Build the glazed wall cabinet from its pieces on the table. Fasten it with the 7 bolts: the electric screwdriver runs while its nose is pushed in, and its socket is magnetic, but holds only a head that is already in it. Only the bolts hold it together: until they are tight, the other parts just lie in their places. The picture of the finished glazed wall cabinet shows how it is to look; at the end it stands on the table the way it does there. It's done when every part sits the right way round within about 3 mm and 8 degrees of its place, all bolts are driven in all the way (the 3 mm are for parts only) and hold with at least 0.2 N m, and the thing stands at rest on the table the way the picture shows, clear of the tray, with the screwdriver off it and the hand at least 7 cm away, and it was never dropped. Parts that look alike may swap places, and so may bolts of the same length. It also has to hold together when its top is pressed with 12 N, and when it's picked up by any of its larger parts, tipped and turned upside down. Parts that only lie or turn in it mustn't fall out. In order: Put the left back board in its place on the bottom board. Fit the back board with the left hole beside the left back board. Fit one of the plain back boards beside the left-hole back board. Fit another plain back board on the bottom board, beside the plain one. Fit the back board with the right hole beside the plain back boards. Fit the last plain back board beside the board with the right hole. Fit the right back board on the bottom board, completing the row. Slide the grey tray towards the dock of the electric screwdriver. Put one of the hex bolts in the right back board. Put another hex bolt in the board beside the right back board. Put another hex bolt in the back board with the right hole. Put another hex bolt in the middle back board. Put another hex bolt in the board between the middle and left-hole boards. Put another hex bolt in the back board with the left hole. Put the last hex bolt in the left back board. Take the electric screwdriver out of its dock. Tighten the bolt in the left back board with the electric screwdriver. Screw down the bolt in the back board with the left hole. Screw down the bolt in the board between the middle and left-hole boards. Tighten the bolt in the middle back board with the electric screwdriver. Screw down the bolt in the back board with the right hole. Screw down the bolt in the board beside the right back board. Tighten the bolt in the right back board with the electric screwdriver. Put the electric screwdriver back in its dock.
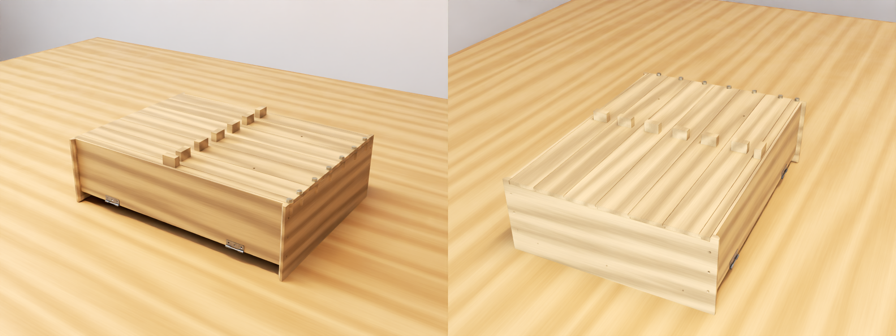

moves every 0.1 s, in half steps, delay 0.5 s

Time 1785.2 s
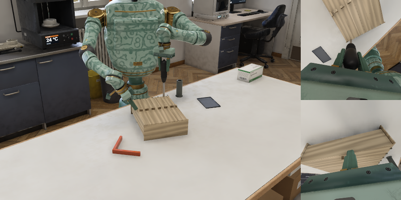C524 R483688632550586513475500597000e414625682 L521648674500600500410500544035e581611710

hold
hold
hold
hold
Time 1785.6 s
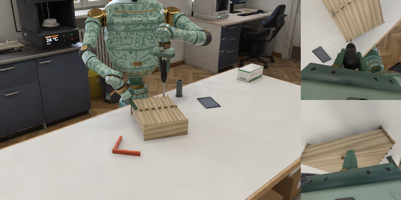C524 R483688632550586513475500597000e414625682 L521648674500600500410500544035e581611710

hold
hold
hold
hold
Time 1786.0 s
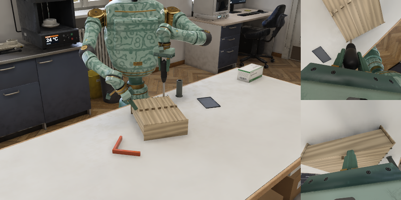C524 R483688632550586513475500597000e414625682 L521648674500600500410500544035e581611710

L502502499
L502496499e501506502
L503492501
L501490502
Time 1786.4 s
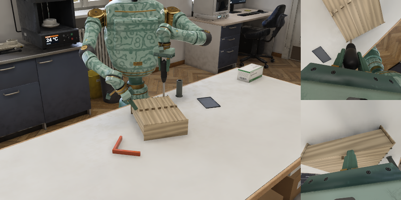C524 R483688632550586513475500597000e414625682 L521648674500600500410500544035e581611710

L500480500
L500470500499498498500
L502478499500490500500
L504490500501482502500
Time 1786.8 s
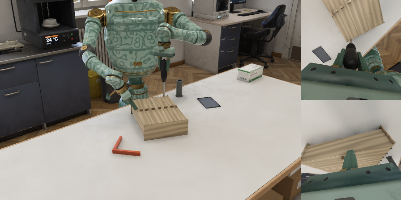C524 R483688632550586513475500597000e413625682 L521647674500600500410500544035e581611710

L506494499501474502500
L508494498500470500500
L508496498500466500500
L508496498500464500500
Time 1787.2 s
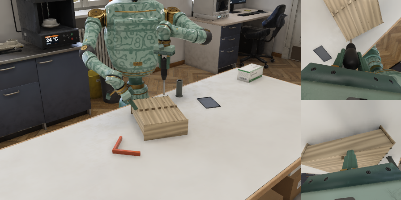C524 R483688632550586513475500597000e413625682 L521643674501600499410501543035e582607709

L508496498500466500500e506494503
L510496497500468500500
L505498497500472500500
L504498498500478500500
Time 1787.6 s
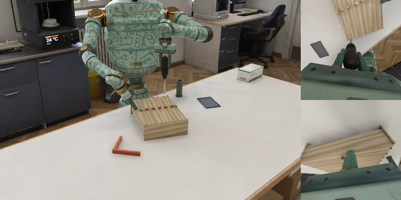C524 R483688632550586513475500597000e413625682 L523643674500600500404500527035e583605709

hold
L502496499500496500500
L500498500
hold
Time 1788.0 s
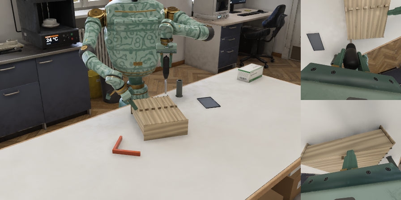C524 R483688632550586513475500597000e413625682 L524642673500600500400500502035e585603710

hold
hold
hold
hold
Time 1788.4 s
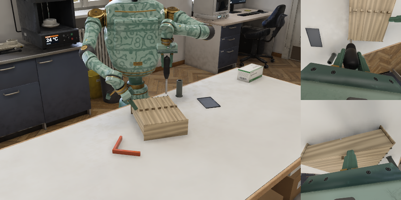C524 R483688632550586513475500597000e413625682 L525642673500600500400500491035e585602710

hold
hold
hold
hold
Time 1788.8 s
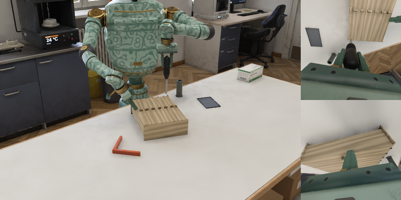C524 R483688632550586513475500597000e413625682 L525642673500600500400500491035e585602710

hold
hold
hold
hold
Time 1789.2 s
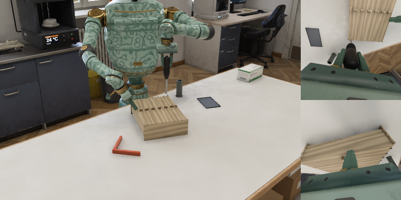C524 R483688632550586513475500597000e413625682 L525642673500600500400500491035e585602710

hold
hold
hold
hold
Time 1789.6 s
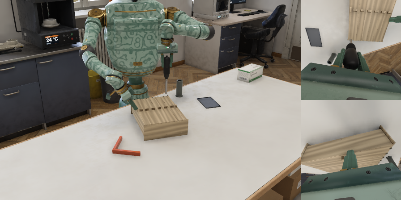C524 R483688632550586513475500597000e413625682 L525642673500600500400500491035e585602710

hold
hold
hold
hold
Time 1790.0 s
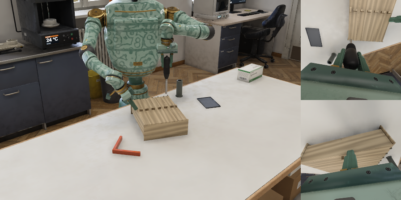C524 R483688632550586513475500597000e413625682 L525642673500600500400500491035e585602710

hold
hold
hold
hold
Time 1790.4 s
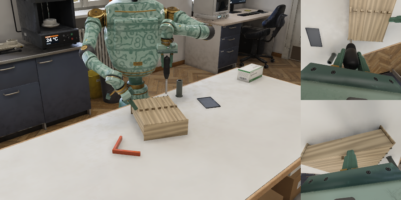C524 R483688632550586513475500597000e413625682 L525642673500600500400500491035e585602710

hold
hold
hold
hold
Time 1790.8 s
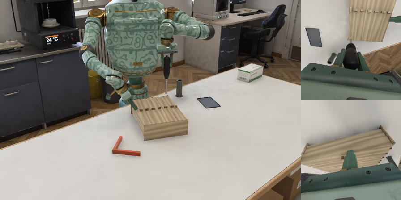C524 R483688632550586513475500597000e413625682 L525642673500600500400500491035e585602710

hold
hold
hold
hold
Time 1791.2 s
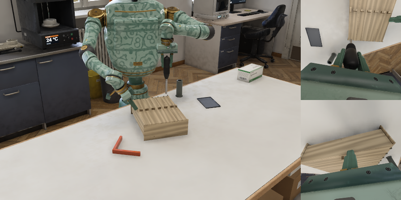C524 R483688632550586513475500597000e413625682 L525642673500600500400500491035e585602710

hold
hold
hold
hold
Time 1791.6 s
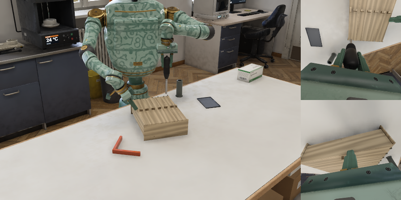C524 R483688632550586513475500597000e413625682 L525642673500600500400500491035e585602710

hold
hold
hold
hold
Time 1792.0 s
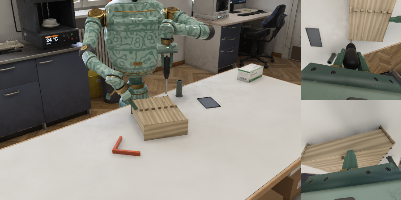C524 R483688632550586513475500597000e413625682 L525642673500600500400500491035e585602710

hold
hold
hold
hold
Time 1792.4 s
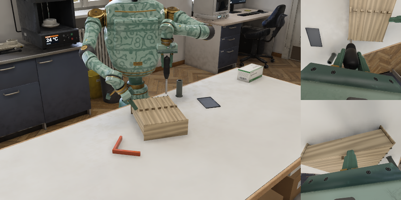C524 R483688632550586513475500597000e413625682 L525642673500600500400500491035e585602710

hold
hold
hold
hold
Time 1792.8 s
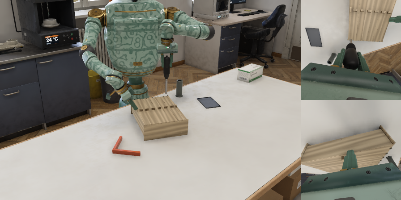C524 R483688632550586513475500597000e413625682 L525642673500600500400500491035e585602710

hold
hold
hold
hold
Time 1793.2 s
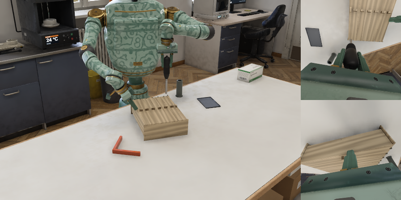C524 R483688632550586513475500597000e413625682 L525642673500600500400500491035e585602710

hold
hold
hold
hold
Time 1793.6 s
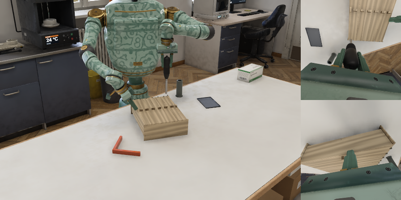C524 R483688632550586513475500597000e413625682 L525642673500600500400500491035e585602710

hold
hold
hold
hold
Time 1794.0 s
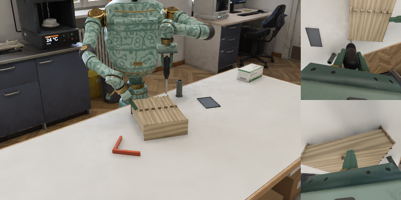C524 R483688632550586513475500597000e413625682 L525642673500600500400500491035e585602710

hold
hold
hold
hold
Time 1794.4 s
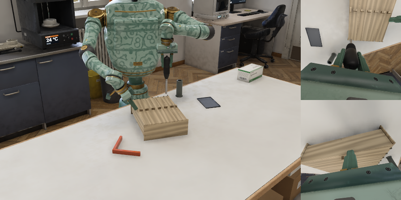C524 R483688632550586513475500597000e413625682 L525642673500600500400500491035e585602710

hold
hold
hold
L504498503
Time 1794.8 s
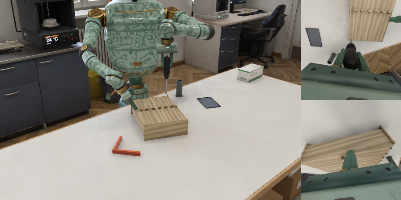C524 R483688632550586513475500597000e413625682 L525642673500600500400500491035e585602710

L505500506500502500500
L508502507500504500500
L508504507500504500500
L507504505500504500500
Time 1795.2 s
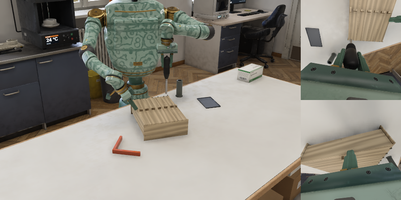C524 R483688632550586513475500597000e413625682 L525642673500600500400500491035e585602710

L505504504500504500500
L504504503500504500500
L504504503500504500500
L501504502
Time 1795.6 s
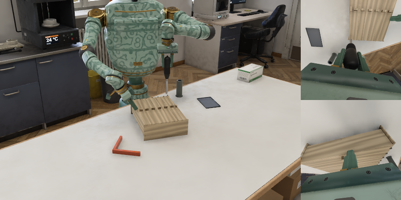C524 R483688632550586513475500597000e413625682 L526643674500600500400500493035e586602711

L500502500
L500500500
L500500500
L500500500500498500500
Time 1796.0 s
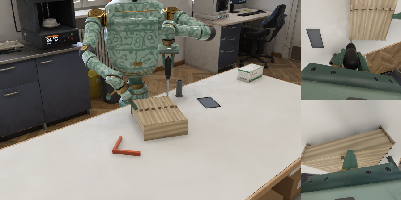C524 R483688632550586513475500597000e413625682 L527644675500600500400500496035e587603712

L498498501500490500500
L498498501500484500500
L500498500500482500500
L500498500
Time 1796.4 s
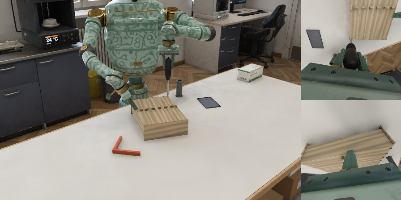C524 R483688632550586513475500597000e413625682 L527645675500600500400500497035e587604713

L499498498500506500500
L499498498500518500500e497512499
L502496499500526500500
L502496499500528500500
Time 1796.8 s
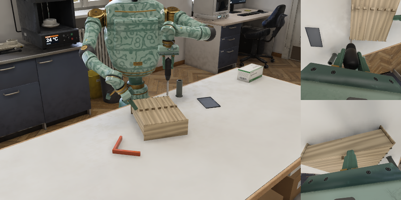C524 R483688632550586513475500597000e414625682 L527646675500600500401500489035e587603712

L502496499500526500500
L501498502500516500500
L501498502499498498500
L501498502499484498500
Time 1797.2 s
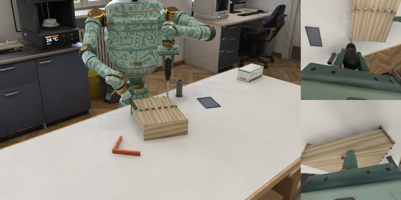C524 R483688632550586513475500597000e413625682 L527646675500600501400500494035e587605712

L500500500500476500500
L500500500502474499500
L500500500502474499500
hold
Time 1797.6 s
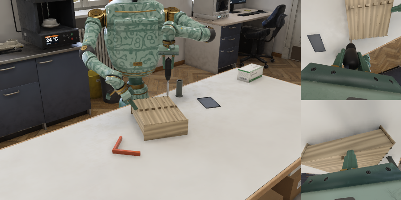C524 R483688632550586513475500597000e413625682 L527645675500600500400500509035e587606713

L501500502500510500500
L499498503500526500500e496516502
L498498505500532500500
L497498504500520500500
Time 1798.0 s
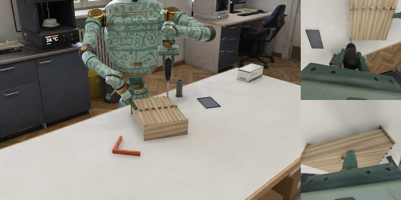C524 R483688632550586513475500597000e413625682 L527646675500600500400500492035e587604712

L496496500500496500500
L495496496500482500500
L499498494500486500500
L503498496
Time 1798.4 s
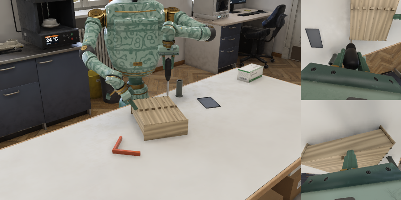C524 R483688632550586513475500597000e413625682 L527646675500600500400500497035e587605713

L504496498
L503498501
L502500504
L500500504
